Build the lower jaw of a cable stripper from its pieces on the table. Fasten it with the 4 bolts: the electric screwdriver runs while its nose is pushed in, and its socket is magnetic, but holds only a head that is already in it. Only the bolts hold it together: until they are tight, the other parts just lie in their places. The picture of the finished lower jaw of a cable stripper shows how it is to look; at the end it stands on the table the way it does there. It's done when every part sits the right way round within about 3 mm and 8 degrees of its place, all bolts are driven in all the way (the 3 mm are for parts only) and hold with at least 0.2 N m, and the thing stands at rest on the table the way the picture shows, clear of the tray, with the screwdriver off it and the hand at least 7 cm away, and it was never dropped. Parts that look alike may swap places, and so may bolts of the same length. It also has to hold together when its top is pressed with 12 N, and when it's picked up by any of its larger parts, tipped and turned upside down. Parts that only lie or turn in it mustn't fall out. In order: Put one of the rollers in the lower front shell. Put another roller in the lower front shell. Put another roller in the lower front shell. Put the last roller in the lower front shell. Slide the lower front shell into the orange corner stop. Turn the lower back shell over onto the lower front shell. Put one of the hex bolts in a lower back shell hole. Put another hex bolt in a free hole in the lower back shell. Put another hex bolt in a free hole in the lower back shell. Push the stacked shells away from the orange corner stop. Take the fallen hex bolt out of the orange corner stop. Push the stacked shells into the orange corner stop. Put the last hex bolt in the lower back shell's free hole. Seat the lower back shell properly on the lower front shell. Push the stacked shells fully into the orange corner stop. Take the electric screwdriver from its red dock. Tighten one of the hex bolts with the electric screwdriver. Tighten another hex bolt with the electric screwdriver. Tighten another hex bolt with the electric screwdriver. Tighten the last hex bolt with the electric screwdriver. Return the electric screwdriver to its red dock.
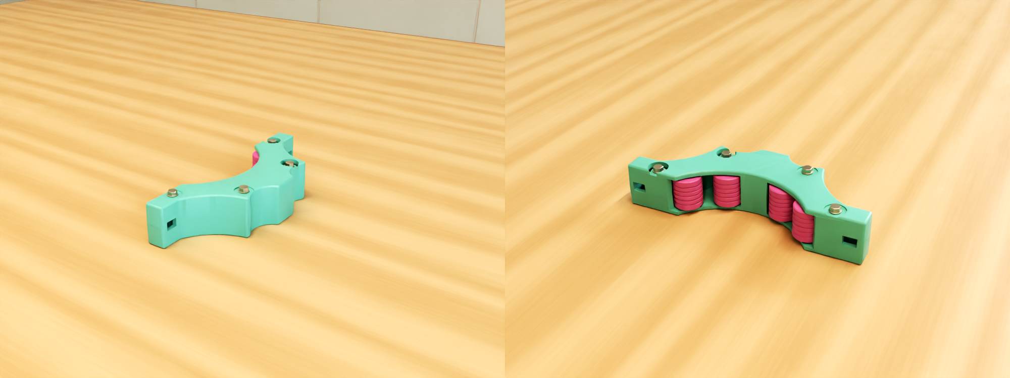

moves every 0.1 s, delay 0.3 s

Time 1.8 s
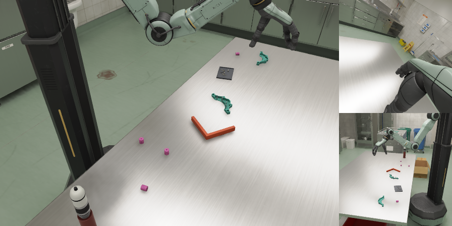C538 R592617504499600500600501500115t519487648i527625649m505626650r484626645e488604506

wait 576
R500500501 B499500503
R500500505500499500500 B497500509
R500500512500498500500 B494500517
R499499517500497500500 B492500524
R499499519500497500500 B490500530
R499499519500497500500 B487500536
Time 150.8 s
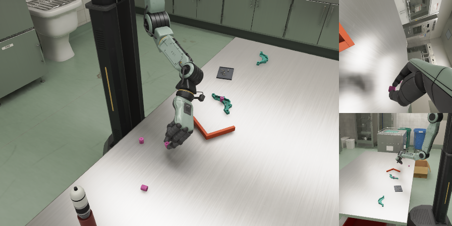C538 R495682438444580480528495404003t520540648i521571650m508554576r486552567e481617555

R499499502507498483500
R499500502507498483500
R499500501507499484500
R499500501507499484500
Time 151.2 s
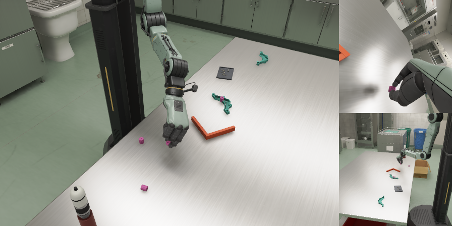C538 R496681439470595488531497405003t520540648i521571650m508554576r486552567e478618556

R499501501507498483500
R498502502507498483500
R499503502508499483500
R499504501508499483500t501510498i501490497
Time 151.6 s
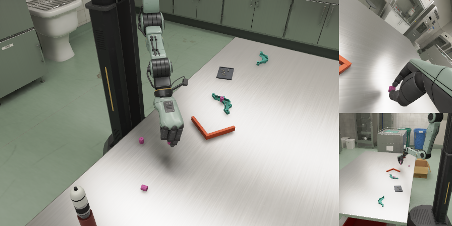C538 R497681440495600497533499406003t520540648i521571650m508554576r486552567e475617553

R499505501507499484500i502490497
R499505501507499484500
R499506501508499484500
R499507501508499484500
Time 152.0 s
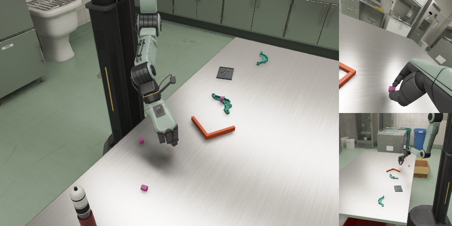C538 R498683441521597509536501407003t520540649i521571650m508554576r486552567e472616547

R499508501507499485500
R499509501505500489500t502509497
R499508501504500492500
R500508501
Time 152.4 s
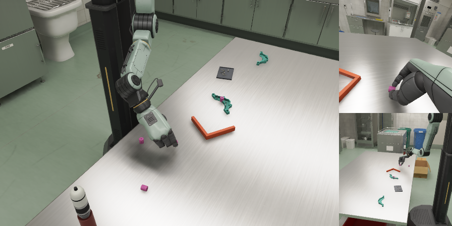C538 R498685442543588521538503407003t520540649i522571650m508554576r486552567e468613538

R500507500501500499500
R500505500
R500503500
hold
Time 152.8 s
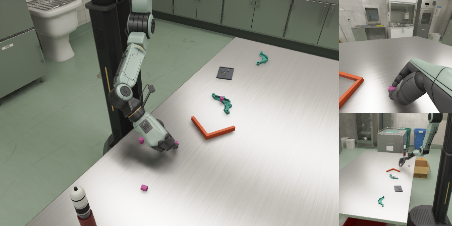C538 R498688442552582525538504408003t520540648i522571650m508554576r486552567e466611533

hold
hold
hold
hold
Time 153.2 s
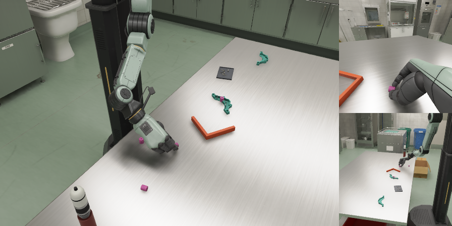C538 R498690442552582525538504408003t520540648i522571650m508554576r486552567e466611532

Rt501507498i501492497
Rt500503499i500497499
Rt501500500i500501500
Rt500499500
Ri500501500
Rt500499500i500501500
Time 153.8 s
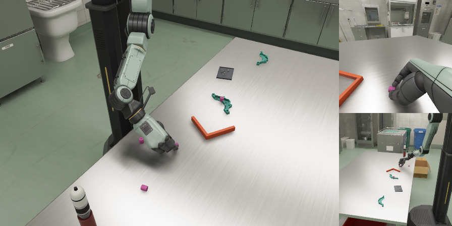C538 R498690442552582525538504408004t520539649i522571650m508554576r486552567e466611532

Rt500498500i500503500
Rt500494500i499506500m500500502r500499503
Rt500493500i499508500m500496505r500499506
Ri499506500m500500506r500499506
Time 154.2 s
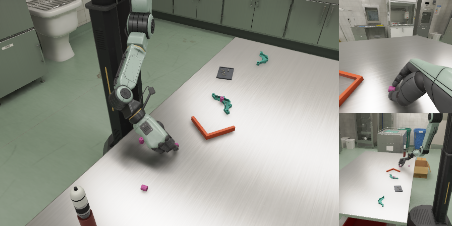C538 R498690442552582525538504408006t520538649i522573650m508554576r486552567e466611532

Rt499497500i499503500m500500507r500499506
Rm499500508r500498505
Rm499500506r500498505
hold
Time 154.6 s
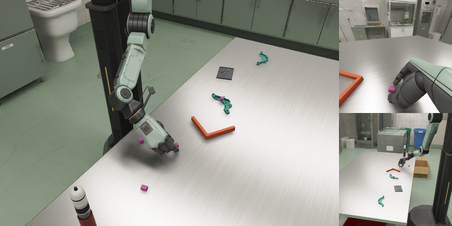C538 R498690442552582525538504408016t520531649i521582650m508552582r486551574e466611532

Rm500501502
hold
hold
hold
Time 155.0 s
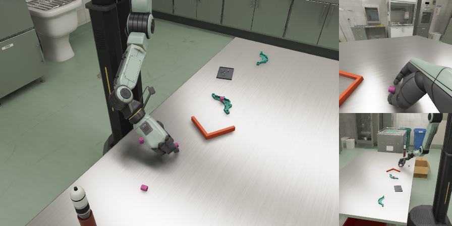C538 R498690442552582525538504408018t519530649i520582650m508553589r486548579e466611532

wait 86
R500498500499500502500
R501496501497499505500
R503495501496499508500
R504493501495499511500
R504492502494499514500
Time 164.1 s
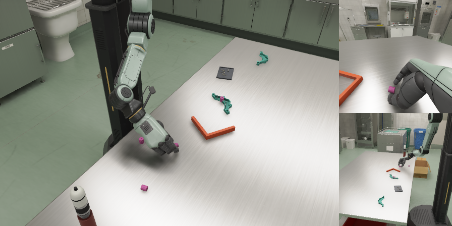C538 R498689442549584524539504408018t519530649i520582650m508553589r486548579e467612535

R504491502493499516500
R505492502492498516500
R505493502492498516500
R504494502492499516500
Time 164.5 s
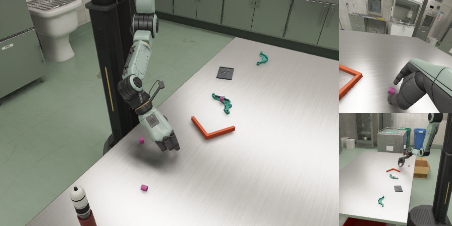C538 R499686443530594516539503408018t519530649i520582650m508553589r486548579e471615543

R504494502492499516500
R504496502493499515500
R504497502493499515500
R505497502492499516500
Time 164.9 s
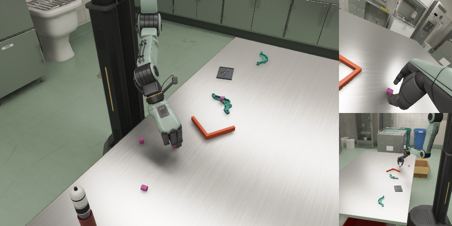C538 R500684443509599506540502408018t519530649i520582650m508553589r486548579e474617550

R505498503492499516500
R505498503492499516500
R504499503492499516500
R504499502492499516500
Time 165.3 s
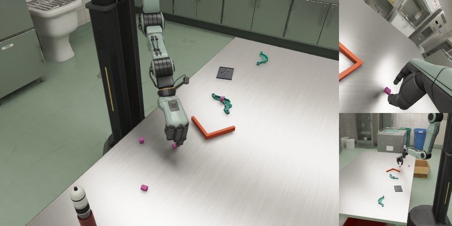C538 R501682443482598493541501409018t519530649i520582650m508553589r486548579e477618557

R504499502492499516500
R504500502492499515500
R504502502492499515500
R503503503491499516500
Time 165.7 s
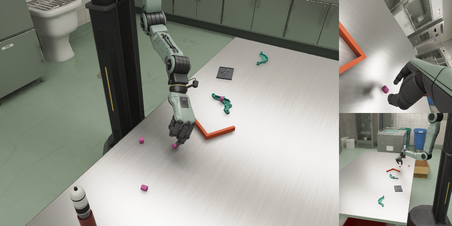C538 R501681444461590482542500409018t519530649i520582650m508553589r486548579e478618560

R503503502491499516500
R503505502492499515500
R503506501493500514500
R502507501494500511500
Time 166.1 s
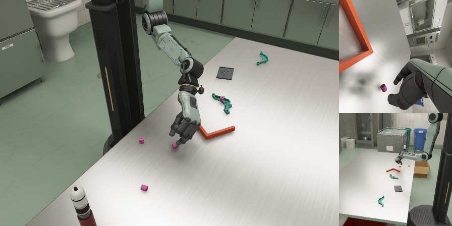C538 R502682444440574469544498410018t519530649i520582650m508553589r486548579e480619562

R502507501496499508500
R501507501498499505500
R500506500499500502500
R500504500
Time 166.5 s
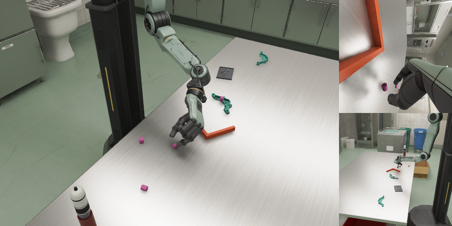C538 R503684445429559462545497411018t519530649i520582650m508553589r486548579e482618560

hold
hold
hold
hold
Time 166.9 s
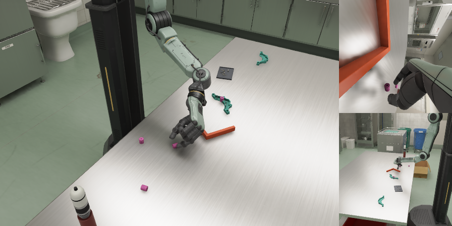C538 R503686445427557462545497411018t519530649i520582650m508553589r486548579e483618559

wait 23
R501502500500501500500
R502505500500502500500
R502509500500503500500
R501512501
R500510501
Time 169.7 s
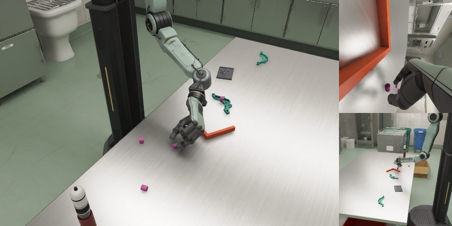C538 R503687445427558463544497410018t519530649i520582650m508553589r486548579e484618558

R500507500
R500503500
hold
Rt501500500
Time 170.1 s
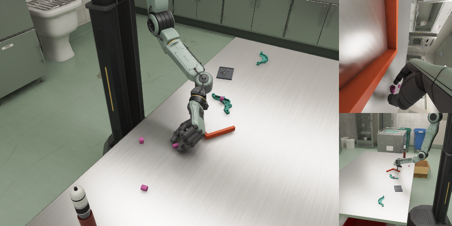C538 R503691445426557464542497409018t519530649i520582650m508553589r486548579e486617555

Rt501502500i500498500
Rt501501500
Rt501505499i500495499m500500499r500500499
Rt501509498i501491498m500500496r500500496
Rt501511498i501491498
Ri501493499m500500496r500500496
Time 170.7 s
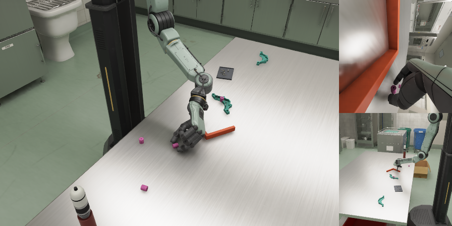C538 R503691445426557464542497409015t519532648i520580650m508553589r486548579e486617555

Rt501505499m500500496r500500497
Rt501505499i501495499m500500496r500500497
Ri501494498m500500496r500501497
Rt501506499m500500496r500501497
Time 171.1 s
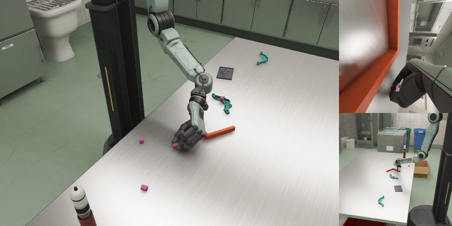C538 R503691445426557464542497409004t519539647i521573649m508553584r486549574e486617555

Rm500500496r500501497
Rr500501497
Rm500501498
Ri501494499m500501498r500501498
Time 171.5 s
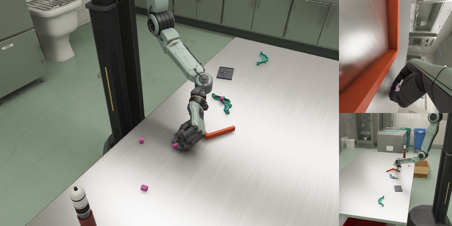C538 R503691445426557464542497409004t520540647i522572649m508553578r486550570e486617555

Rr500501499
Rt501506499
Rt501507498i501493498r500501500
Rt501508498
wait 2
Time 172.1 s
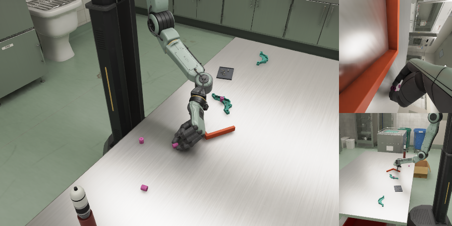C538 R503691445426557464542497409004t520540648i522572649m508554575r486551567e486617555

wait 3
R500499500
R500496499
R501492500501501499500
R502487502501502498500
R505485504501503496500
R508486508501506493500
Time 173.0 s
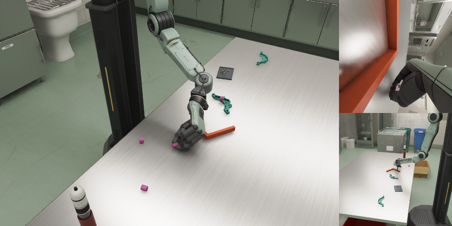C538 R503690445426558465542498409004t520540648i522572649m508554575r486552567e485617556

R511487511501508490500
R513489514502510488500
R514491515502511487500
R515492516501511486500
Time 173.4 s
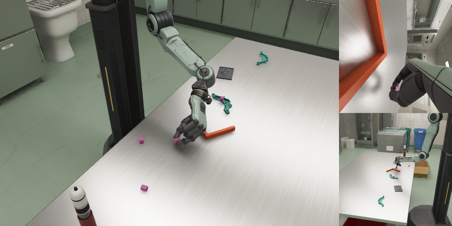C538 R506684448430565471535496406004t520540648i522572649m508554575r486552567e484618559

R515493516500512486500
R516494516500512486500
R515494516500511486500
R514495517499510486500
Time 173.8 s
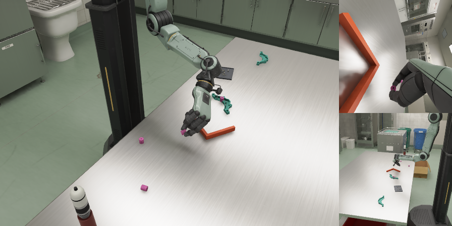C538 R513681455441579482518492402004t520540648i522572649m508554575r486552567e484618561

R514495518498511486500
R515495518497511487500
R515497518496510487500
R514498518496510486500
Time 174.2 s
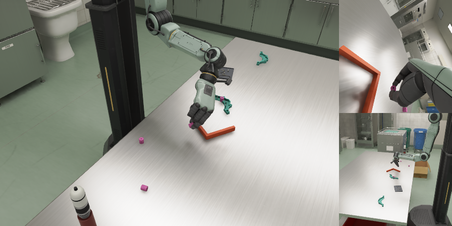C538 R520679463457590490499488401004t520540648i522572649m508554575r486552567e483618563

R514497518496510486500
R514497519495510487500
R515497519494510487500
R516498519493510487500
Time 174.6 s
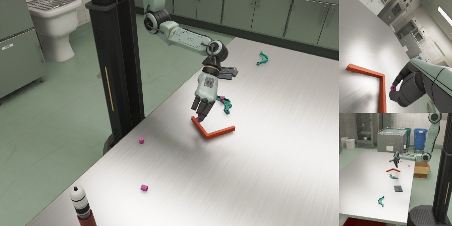C538 R527677470473596489483484403004t520540648i522572649m508554575r486552567e481619566

R516499520493510488500
R516499520492510488500
R516499521491510488500
R516500521491509489500
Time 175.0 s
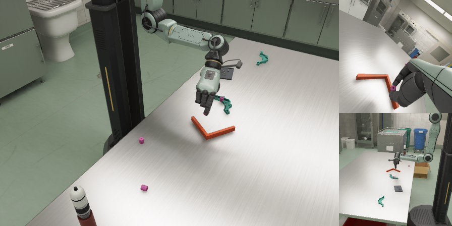C538 R535676480493598481462480410004t520540648i522572649m508554575r486552567e477619571

R517502521491509489500
R518503521490510489500
R518504521489510490500
R518504521489509491500
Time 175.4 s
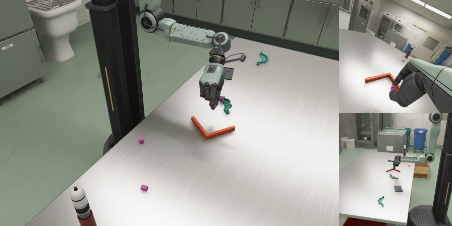C538 R543676488506594467446476420004t520540648i522572649m508554575r486552567e476619572

R518505521489508492500
R518506520489508493500
R514508516491507494500
R510509511494504496500
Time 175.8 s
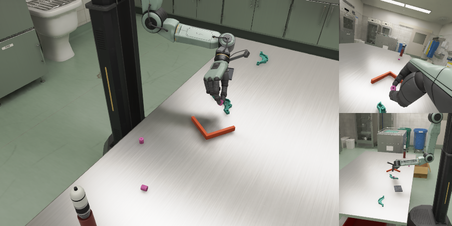C538 R551677497514585450431472433004t520540648i522572649m508554575r486552567e481619571

R505508506497502498500
R502506502
R500504500
hold
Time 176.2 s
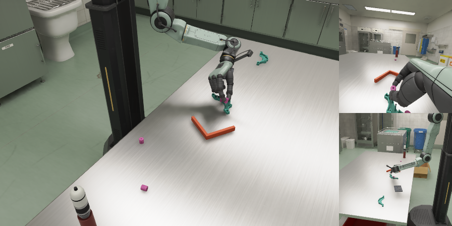C538 R556680503516577438423470443004t520540648i522572649m508554575r486552567e489618571

hold
hold
R500500500
hold
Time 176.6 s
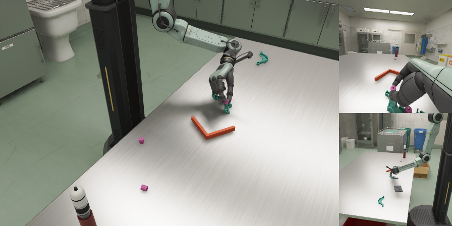C538 R557681503516577438423470444004t520540648i522572649m508554575r486552567e490618571

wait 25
R500501500499500500500
R500503500498499500500
R500503500498499500500
R500503500
R500503501
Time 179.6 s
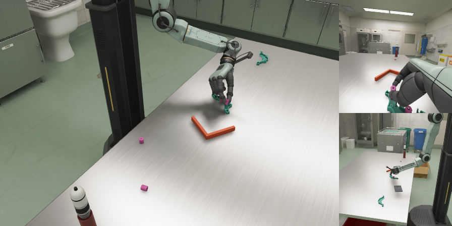C538 R557682503516576437423469444004t520540648i522572649m508554575r486552567e490618571

hold
R501501501
R502501501
hold
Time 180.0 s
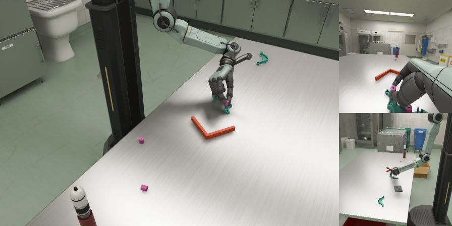C538 R557683503516575436424469444004t520540648i522572649m508554575r486552567e490618571

R501501500
R499501500
R498500499
R498500498502500498500
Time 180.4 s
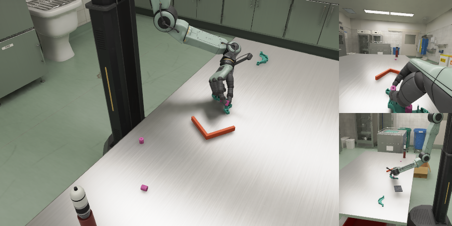C538 R557683504516575436424469444004t520540648i522572649m508554575r486552567e491618571

R498500498504500494500
R497500498507500491500
R496499497510500488500
R496499497510500488500
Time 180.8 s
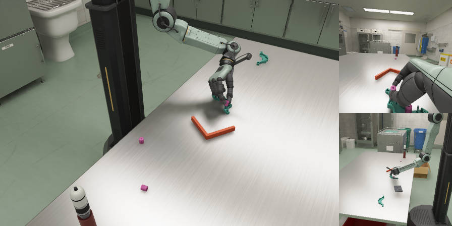C538 R557683503519576439422474443004t520540648i522572649m508554575r486552567e488618571

R497499498508500490500
R499500499504500494500
hold
R501500500500500500500
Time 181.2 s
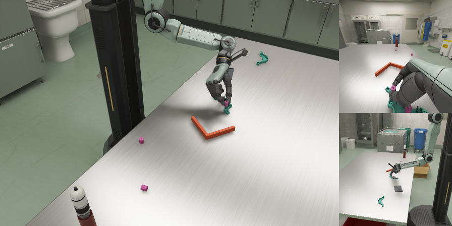C538 R556683503531580449420493441004t520540648i522572649m508554575r486552567e481619572

hold
hold
hold
hold
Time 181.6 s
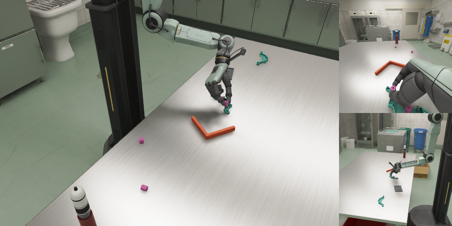C538 R556683503534580451419497441004t520540648i522572649m508554575r486552567e479619572

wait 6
Rt502507498
hold
hold
Rt501507498
hold
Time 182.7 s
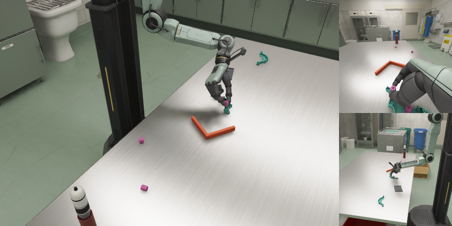C538 R556683503534580450419497441004t520540648i522572649m508554575r486552567e479619572

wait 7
Rt500507498
hold
hold
hold
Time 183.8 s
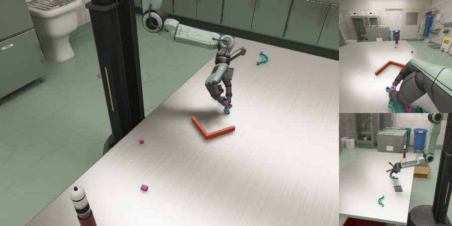C538 R556683503534580451419497441004t520540648i522572649m508554575r486552567e479619572

hold
R500501500
R500503500
R500504500
R500505500
R500505500
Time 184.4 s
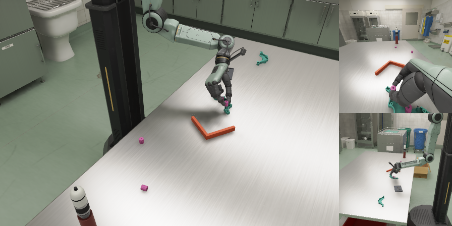C538 R556684503534580451419497441004t520540648i522572649m508554575r486552567e479619572

R499504500
hold
hold
hold
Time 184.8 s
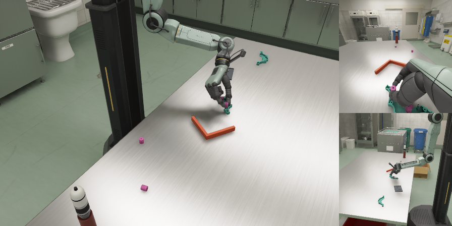C538 R556686502534580450419497441004t520540648i522572649m508554575r486552567e479619572

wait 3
Rt500503499i500497499
Rt500499500i500501500
hold
Rt500499500
Rt500499500i500501500
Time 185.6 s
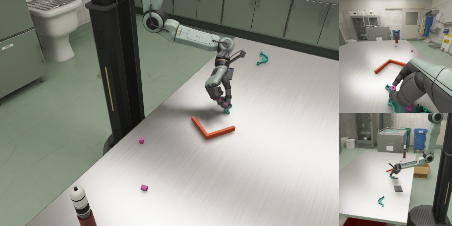C538 R555686502534580451419497441005t520539648i522573649m508554575r486552567e479619572

Rt500498500i500502500
hold
Rt500498500i499502500m500499503r500498503
Rt500498500i499502500m500499507r500497507
Rt500498501i499502501r500497508
